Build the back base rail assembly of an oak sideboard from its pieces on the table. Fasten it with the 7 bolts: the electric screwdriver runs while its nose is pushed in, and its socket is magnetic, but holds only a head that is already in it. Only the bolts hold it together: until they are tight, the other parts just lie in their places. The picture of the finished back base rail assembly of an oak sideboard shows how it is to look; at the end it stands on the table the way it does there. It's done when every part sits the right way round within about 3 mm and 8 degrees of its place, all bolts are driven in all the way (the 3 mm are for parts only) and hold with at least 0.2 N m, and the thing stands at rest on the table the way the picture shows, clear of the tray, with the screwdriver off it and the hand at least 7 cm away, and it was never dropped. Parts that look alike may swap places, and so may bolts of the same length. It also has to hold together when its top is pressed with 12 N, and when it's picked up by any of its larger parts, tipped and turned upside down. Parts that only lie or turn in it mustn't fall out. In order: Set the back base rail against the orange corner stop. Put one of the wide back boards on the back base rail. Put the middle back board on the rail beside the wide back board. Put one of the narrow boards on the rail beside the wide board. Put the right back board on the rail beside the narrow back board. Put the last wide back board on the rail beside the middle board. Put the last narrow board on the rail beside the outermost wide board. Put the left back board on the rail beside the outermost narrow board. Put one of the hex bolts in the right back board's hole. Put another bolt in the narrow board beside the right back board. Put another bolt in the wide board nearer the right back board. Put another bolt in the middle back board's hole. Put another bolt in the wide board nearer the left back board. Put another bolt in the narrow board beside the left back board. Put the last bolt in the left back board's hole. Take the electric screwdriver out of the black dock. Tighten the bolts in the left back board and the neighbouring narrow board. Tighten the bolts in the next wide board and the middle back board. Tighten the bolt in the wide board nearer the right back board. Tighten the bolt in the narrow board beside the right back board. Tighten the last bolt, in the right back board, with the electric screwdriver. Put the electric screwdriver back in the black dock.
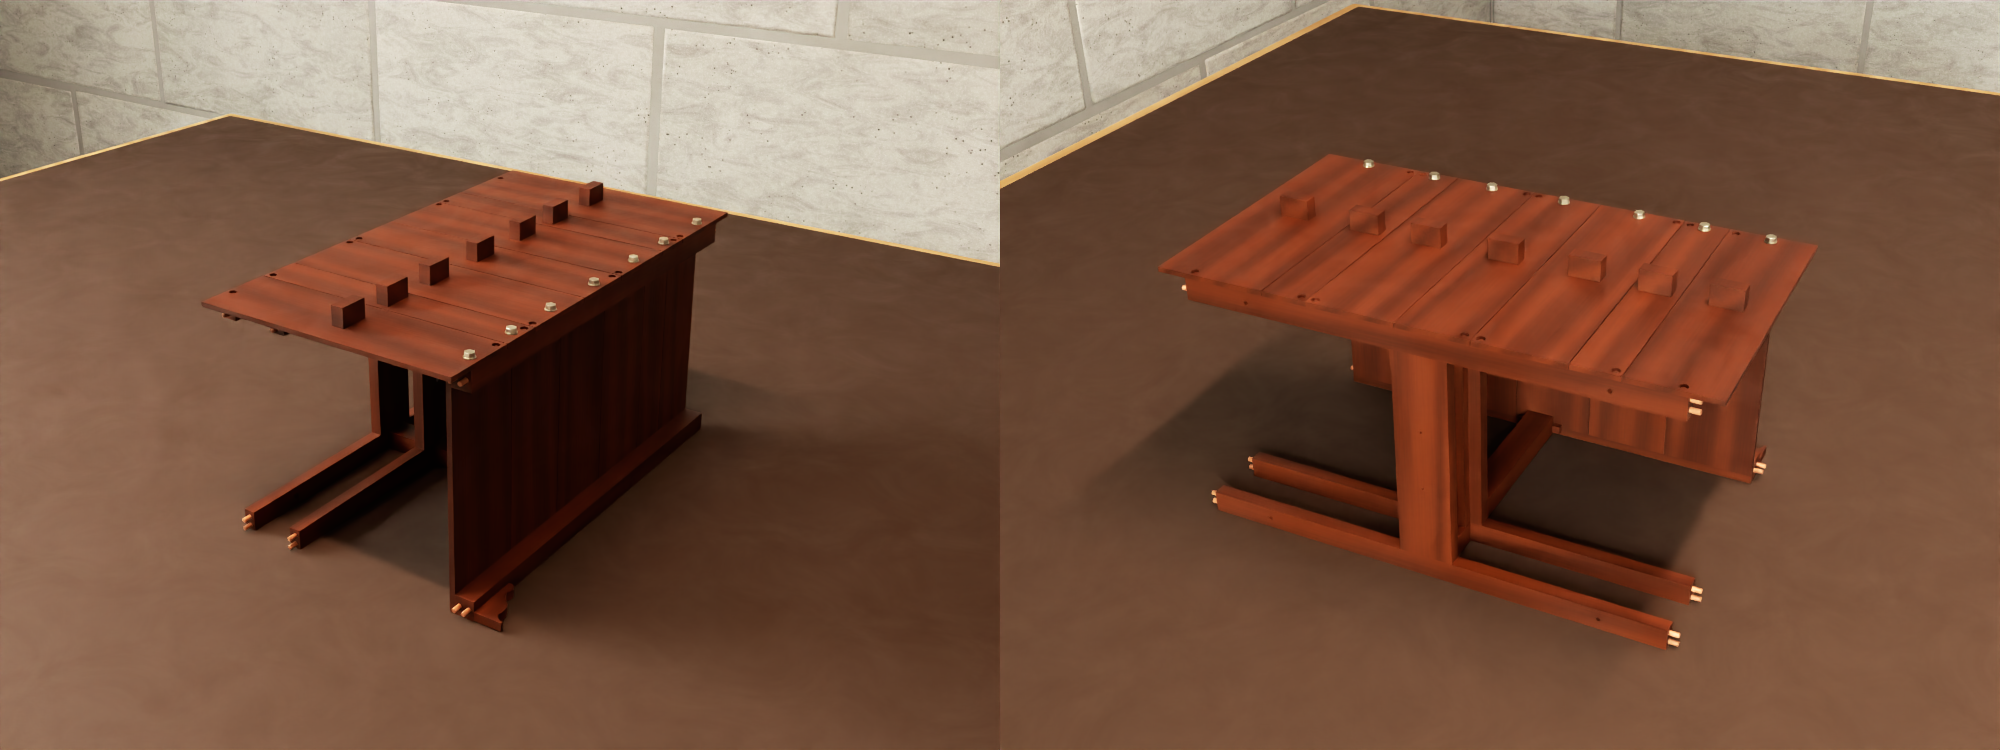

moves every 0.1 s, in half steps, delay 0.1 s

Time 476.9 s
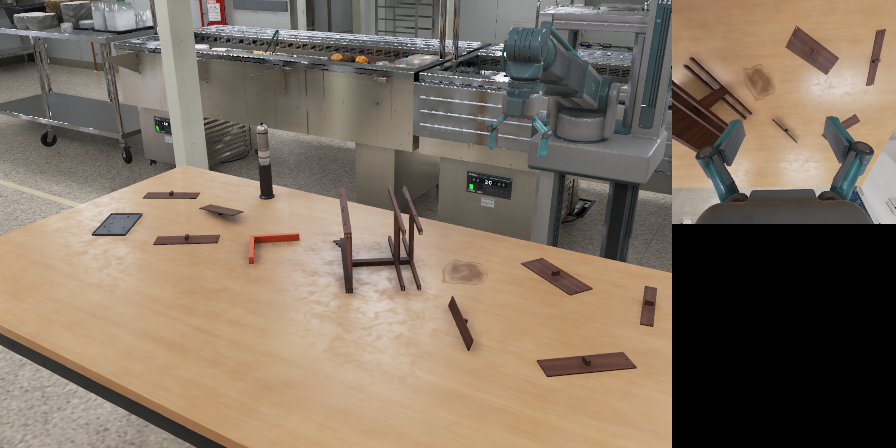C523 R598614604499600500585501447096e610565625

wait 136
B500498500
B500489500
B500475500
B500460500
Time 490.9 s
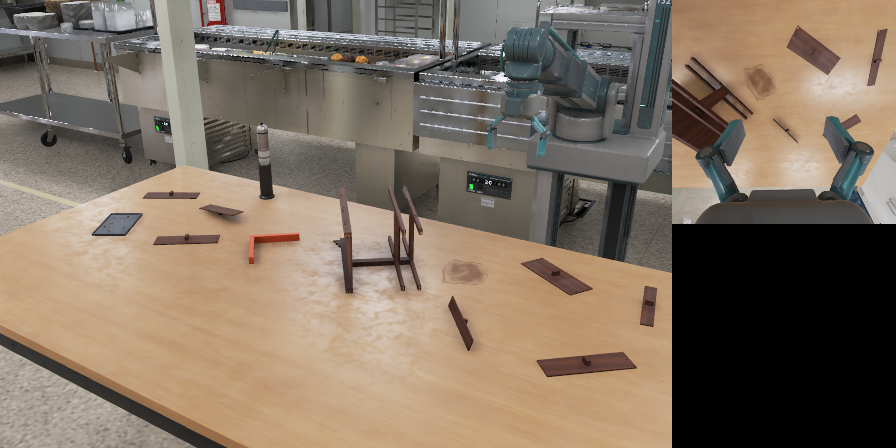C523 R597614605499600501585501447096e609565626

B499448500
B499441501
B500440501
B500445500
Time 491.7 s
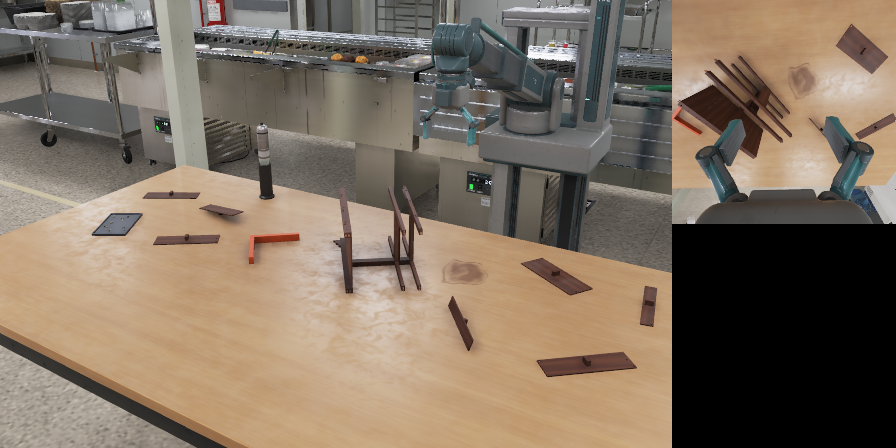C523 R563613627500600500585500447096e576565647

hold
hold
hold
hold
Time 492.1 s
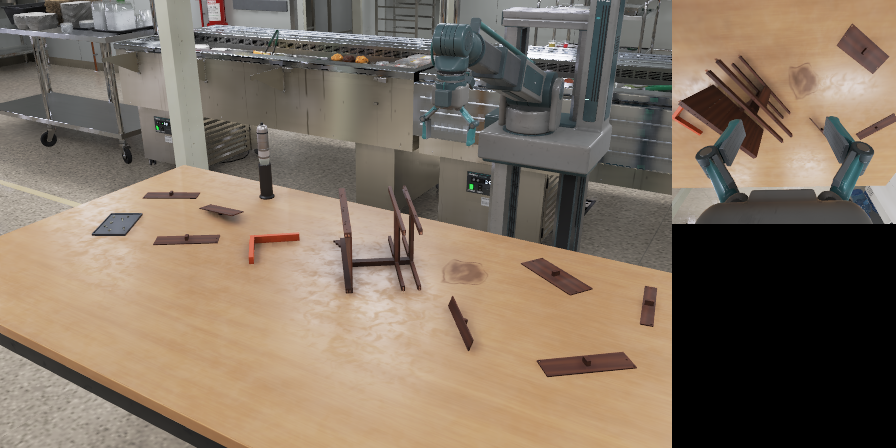C523 R563613627499600500585501447096e575565647

hold
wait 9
R498502499500500500460
R478510497500494500460
R449520495500484500460
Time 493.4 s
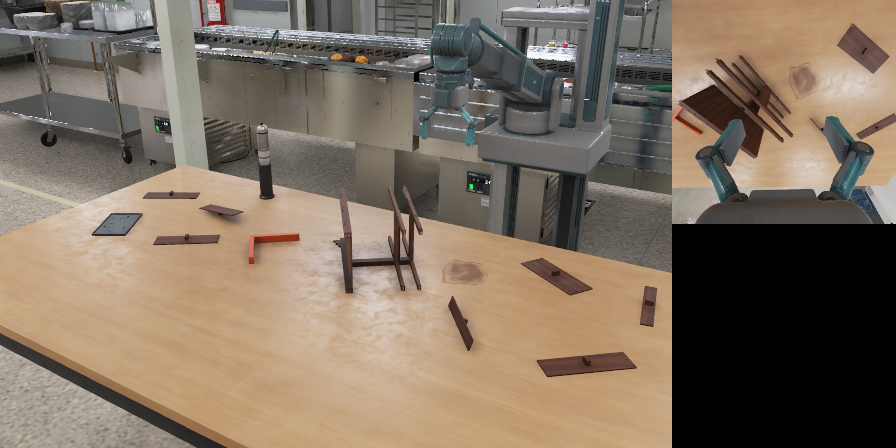C523 R563614627499600500585501447096e575565647

R419532492500476500460
R396542491500468500460
R384548490500466500473
R378552490500464500500
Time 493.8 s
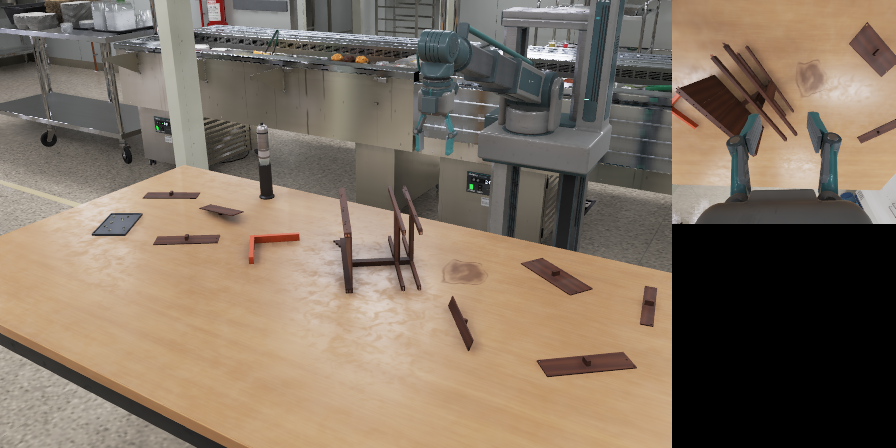C523 R554617626499600500590501455053e566568646

R376552488500462500500
R374552487499462502500
R374552489499462502500
R373552491499462502500
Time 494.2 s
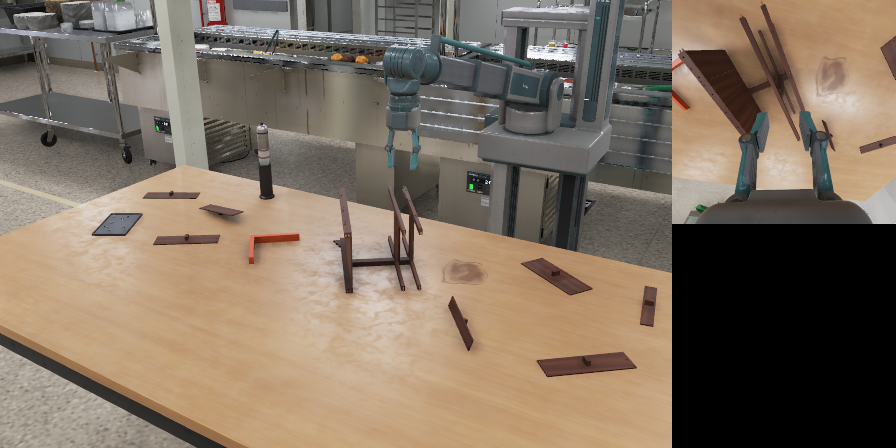C523 R535625624500600501597500474040e549575643

R375552491500462500500
R380552491500464500500
R392548492500466500500
R407540495499472502500
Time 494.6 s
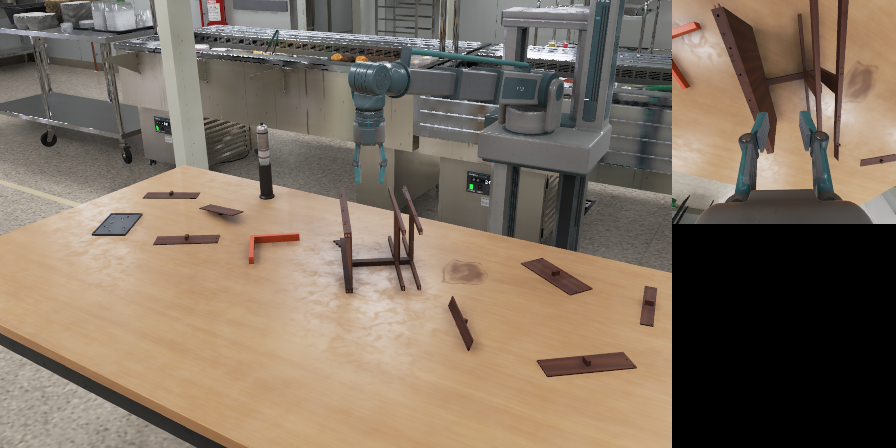C523 R516633622500600500600500494040e532581641

R436528497499480502500
hold
hold
hold
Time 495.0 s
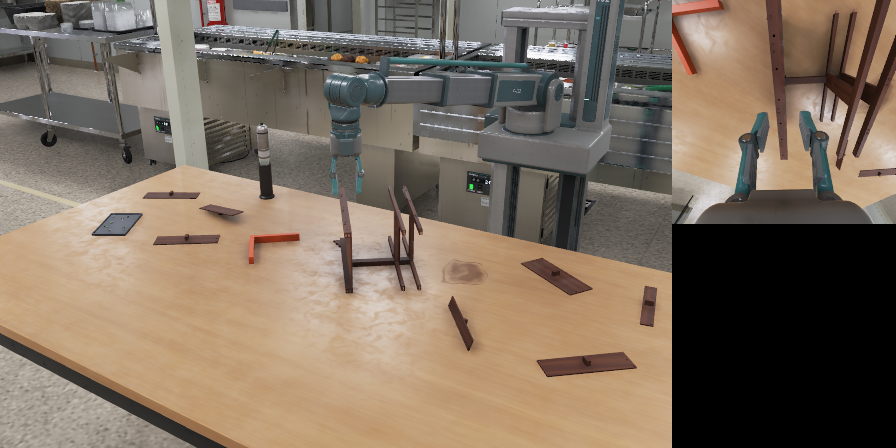C523 R504639622499600500600501506040e521586640

R498500499
R498500499
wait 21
R500504500
R499516502
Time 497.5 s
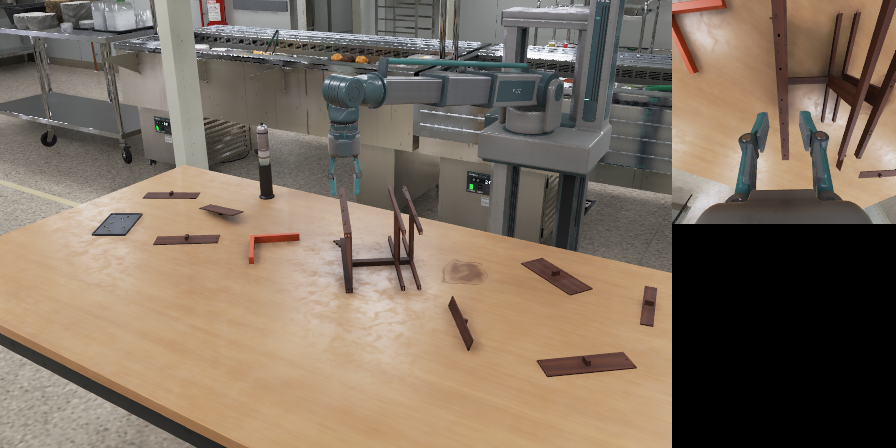C523 R504639622499600500600501507040e521586640

R499528502501500498500
R497542503
R497548503
R498548501
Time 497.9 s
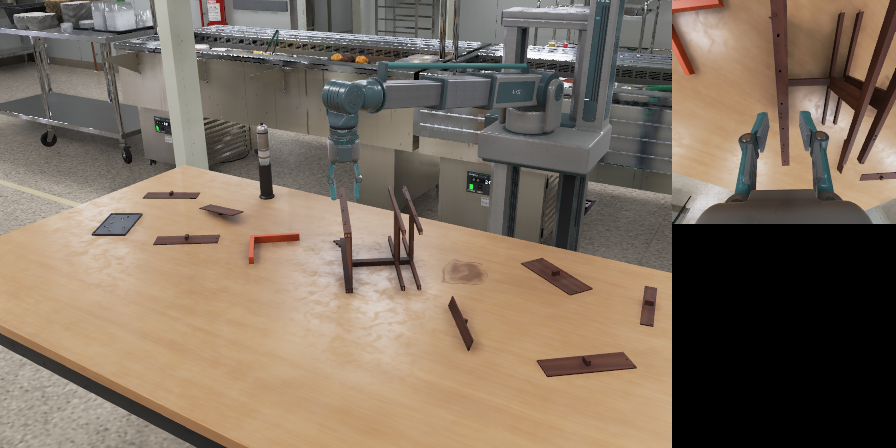C523 R504643622500600501600500507040e520589640

R500542500
R500534500
R500526500
R500518500
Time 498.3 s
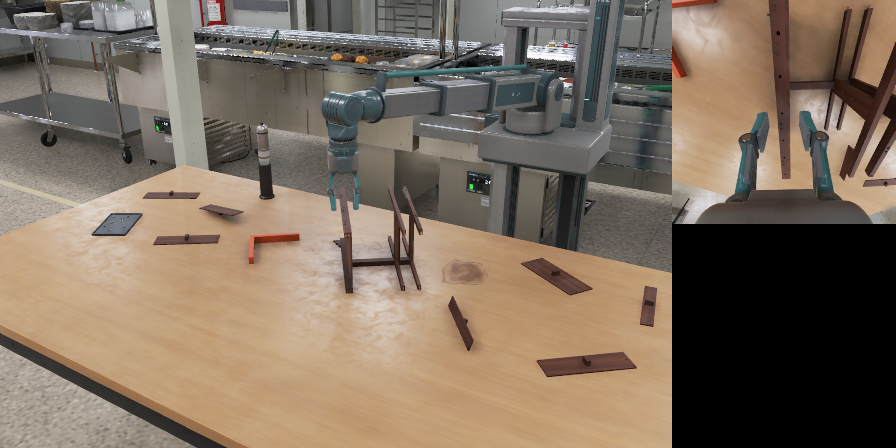C523 R503649622500600501600500507040e520595640

hold
hold
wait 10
R500500500498500499460
hold
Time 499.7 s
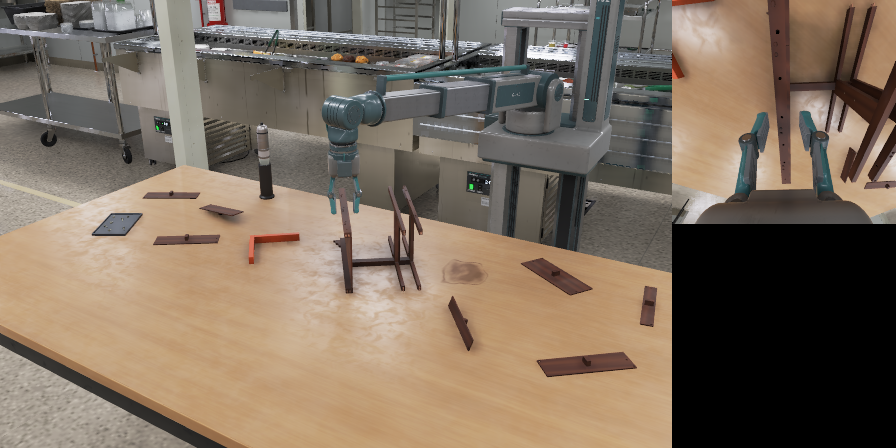C523 R503651622500600501600500507040e520597640

hold
hold
hold
hold
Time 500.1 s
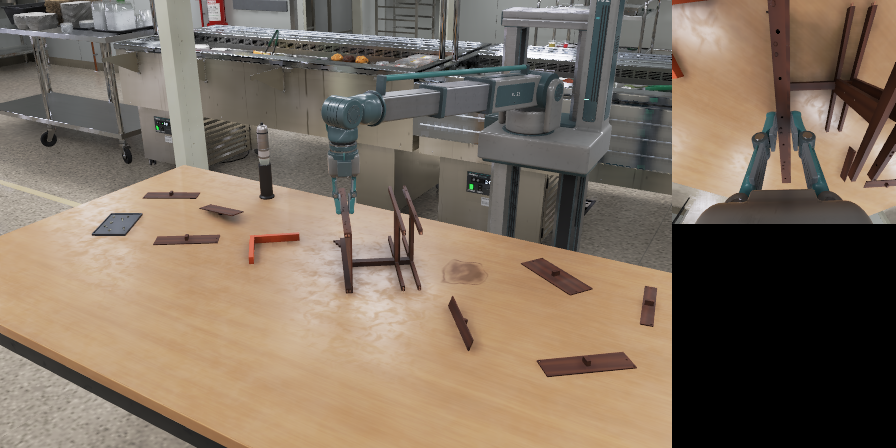C523 R503651622500600500600500507016e520597641

hold
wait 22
R500488500
R500474500
R500456500
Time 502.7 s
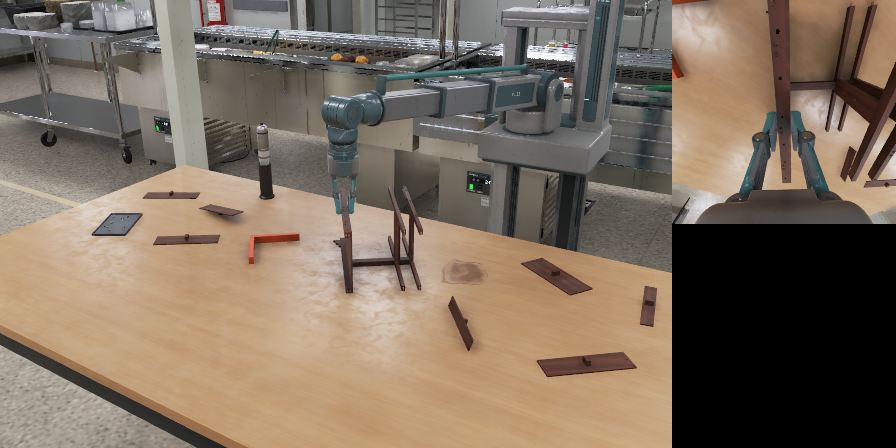C523 R503651622500600500600500507016e520597641

R500440500501502498500
R496444499501524498500
R492454500501550498500
R489472501502574499500
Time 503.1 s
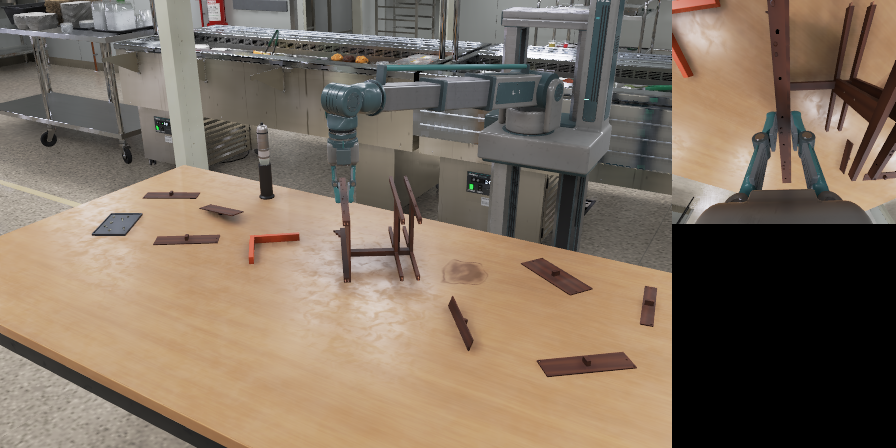C523 R503643622500600500600500502016e520590640

R487486500502586499500
R487494500502590499500
R487496500501592498500
R487496502501594498500
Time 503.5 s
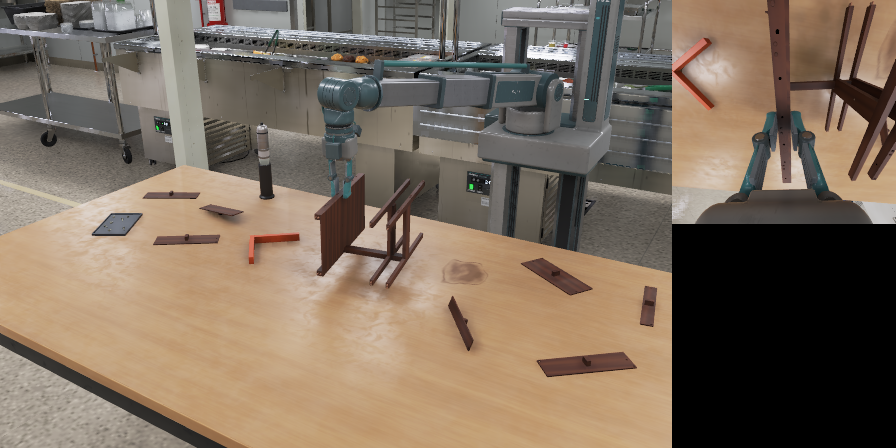C523 R501640622500600501591500459016e518588640

R487498502501594498500
R487498502501594498500
R487498502501594498500
R485498500501594498500
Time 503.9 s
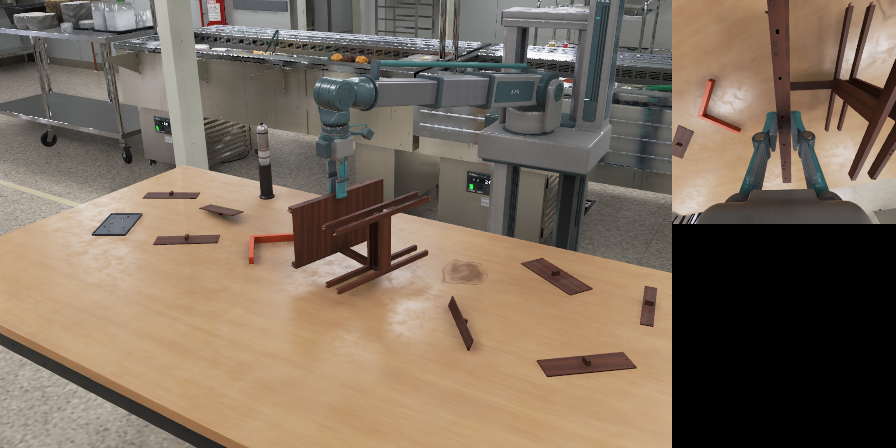C523 R499640622501600500560500420016e516587640

R485498502501594498500
R485498500501594498500
R487498502500594500500
R487498502500594500500
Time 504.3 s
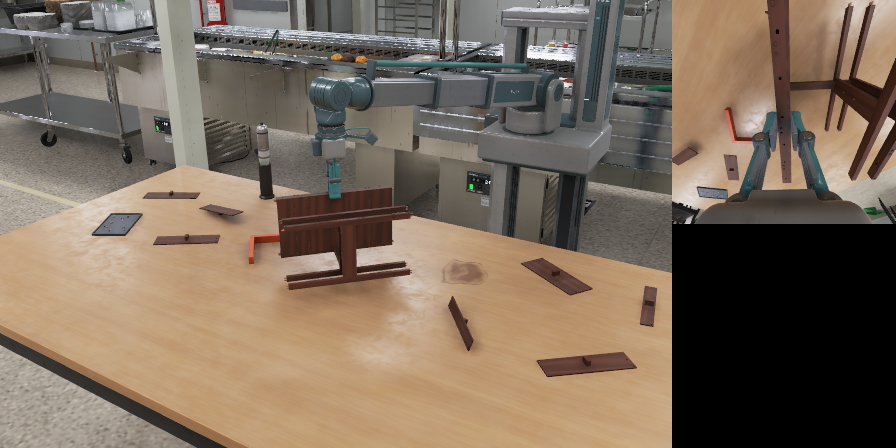C523 R497640622501600500514500401016e514587640

R487498502500594500500
R485498502501594498500
R485498502501594498500
R485500502500594500500
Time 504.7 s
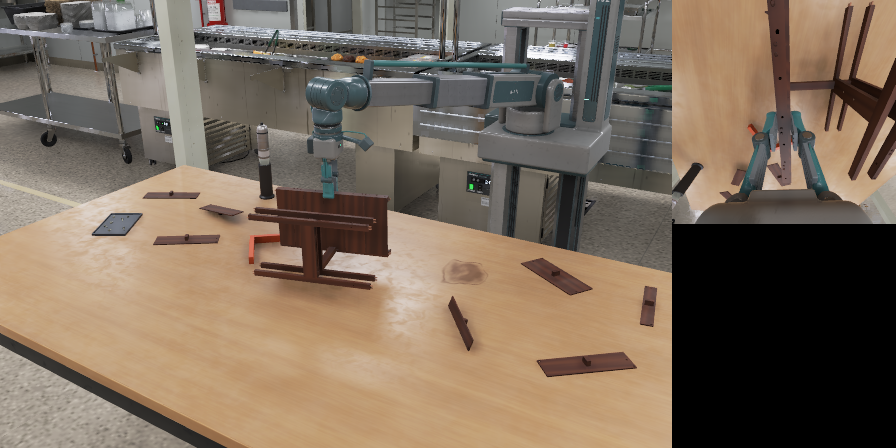C523 R495640623501600500465501406016e512587640

R487500500500594500500
R487500500500596500500
R487498500500596500500
R487498502500594500500
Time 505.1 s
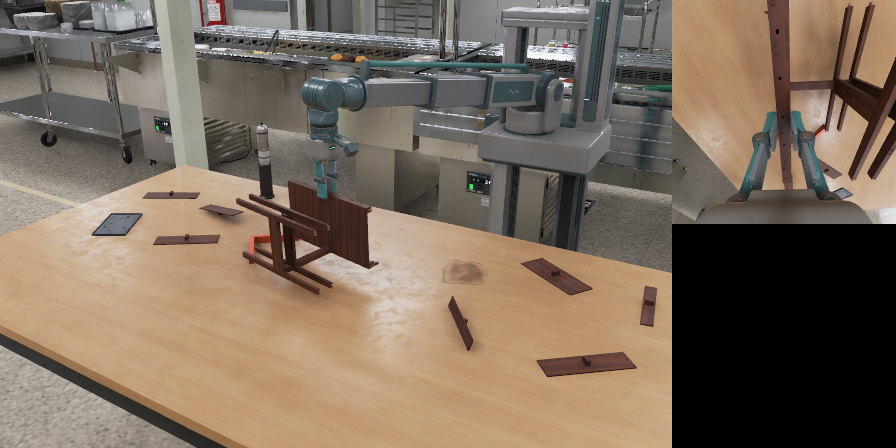C523 R493641623501600500428501430016e510587640

R487500502500592500500
R489508501500578500500
R492518500499558502500
R494518498499536502500
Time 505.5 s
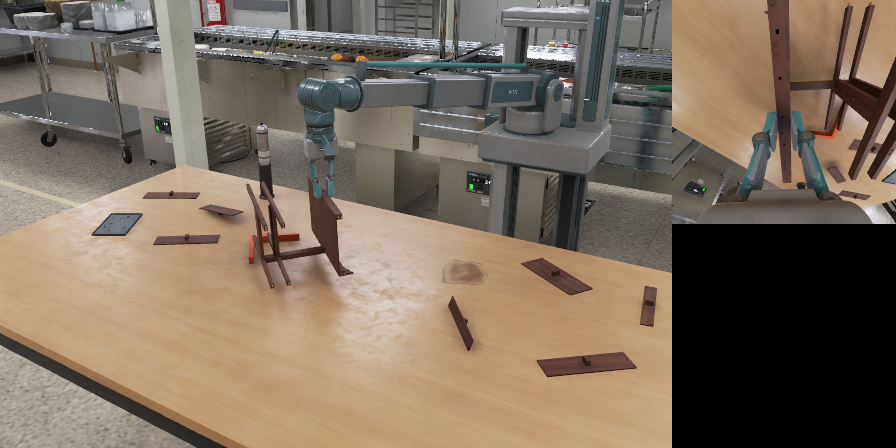C523 R491641623502600500403501477016e508588641

R498512499
hold
hold
hold
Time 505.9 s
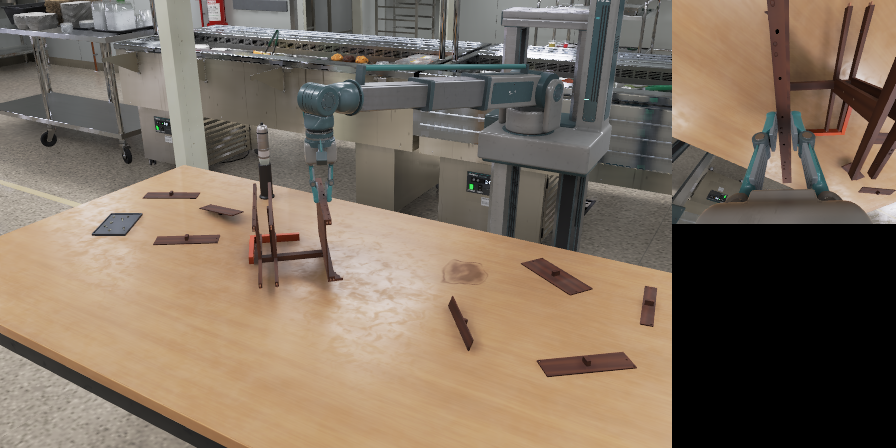C523 R491643623501600499401501488016e507590641

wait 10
R499502502
R503508505
R504518507501500502500
R507524511501500504500
R507528511
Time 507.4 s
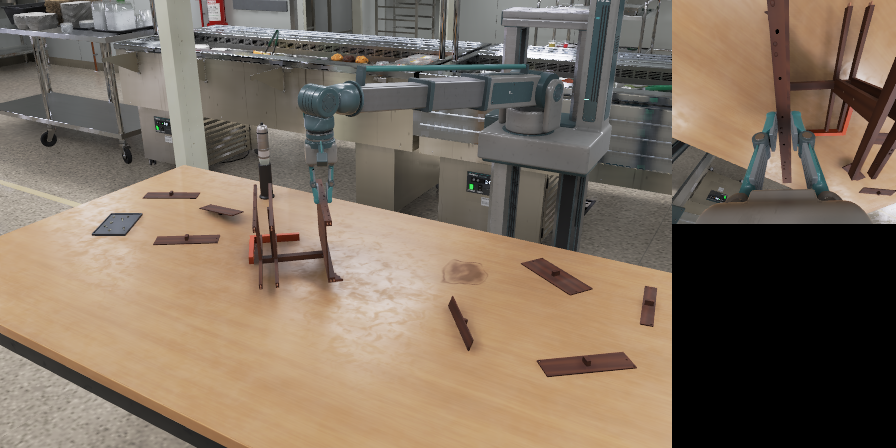C523 R491645623501600500401501488016e508591641

R505526512
R498522512
R494516513501500502500
R490510512
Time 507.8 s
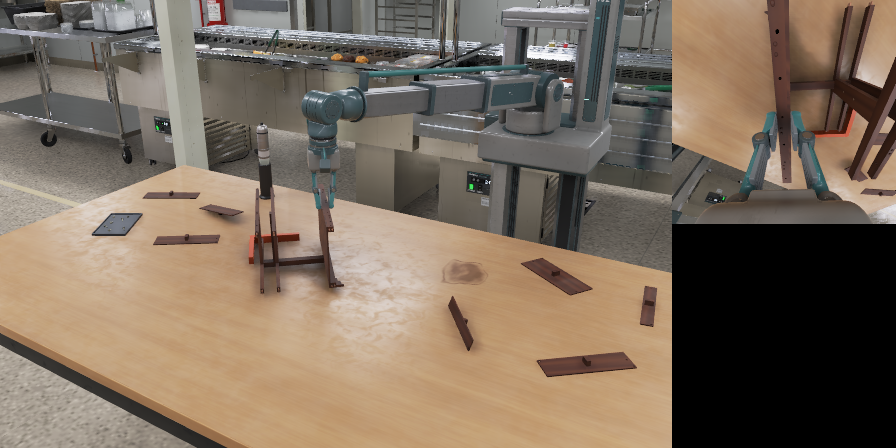C523 R492648625499600500401499488016e509595643

R491506510
R491504508
hold
R497502503
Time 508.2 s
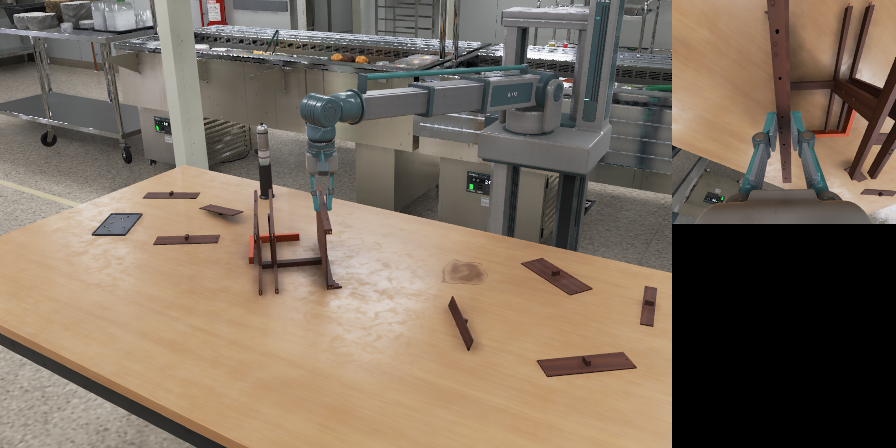C523 R490651626499600500401499487016e508596644

hold
hold
R497502503
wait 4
R497502503500500500524
R499502502
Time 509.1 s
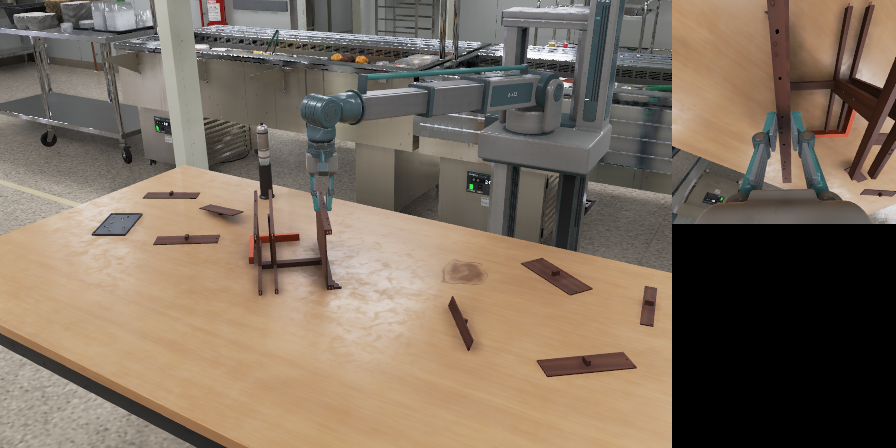C523 R490651626499600500401499487016e509597644

R499500502
hold
hold
hold
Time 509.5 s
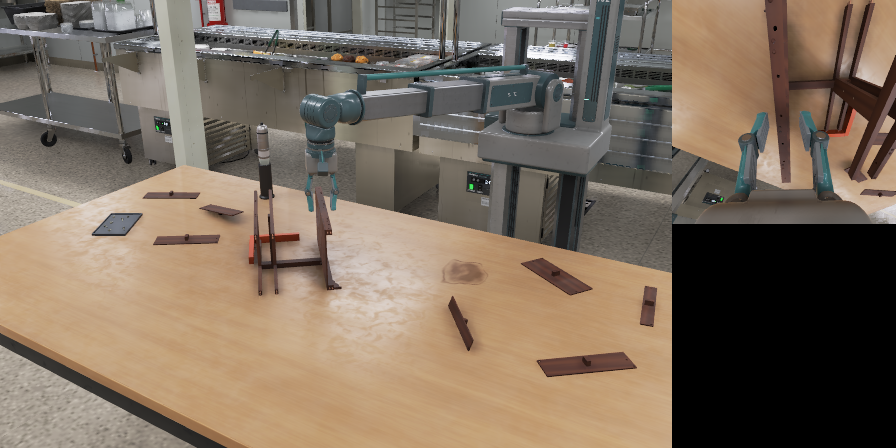C523 R490651627499600500401499487040e508597644

hold
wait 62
R501496498
R499480498
R502458494500500500486
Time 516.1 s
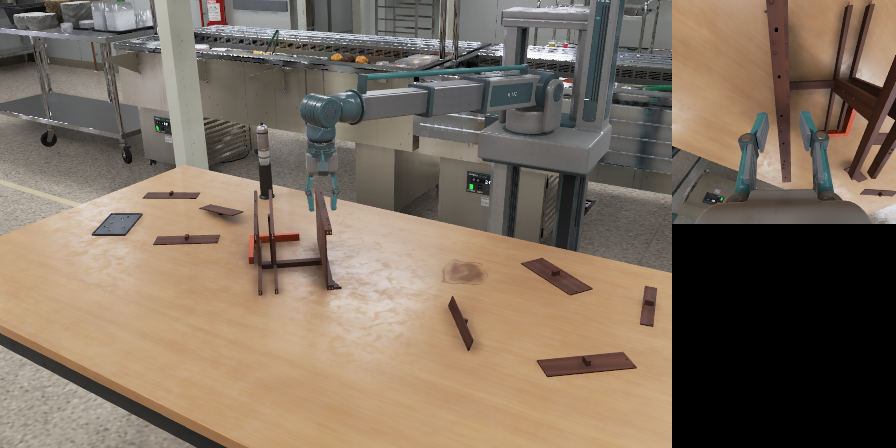C523 R490651626499600500401499487040e508597644

R520436483
R541424467498500499500
R569428444
R590440423496500499500
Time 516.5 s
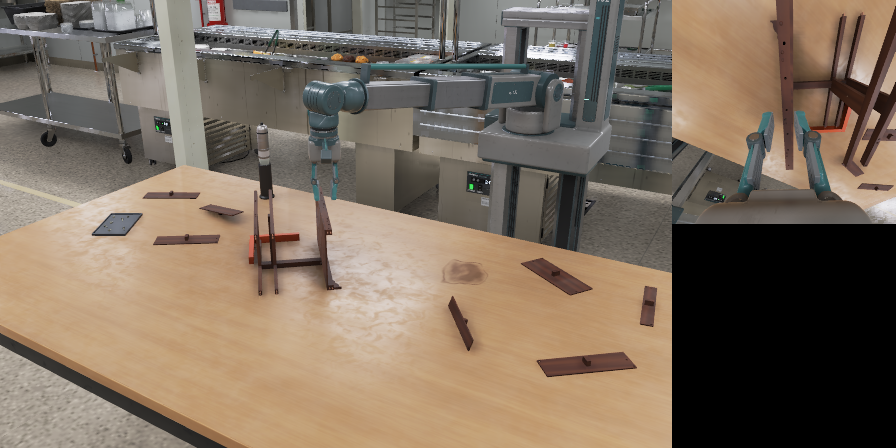C523 R493641624499600499401499487026e510590642

R605458411494500498500
R613468403494500498500
R618480402492500498500
R620492401
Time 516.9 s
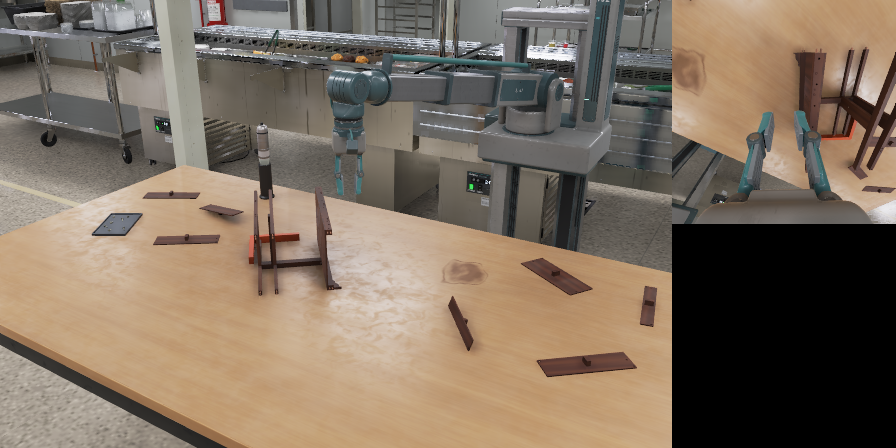C523 R509634610499600497401499487026e523583633

R618506400492500498500
R616516399
R614522401492500498500
R612528400
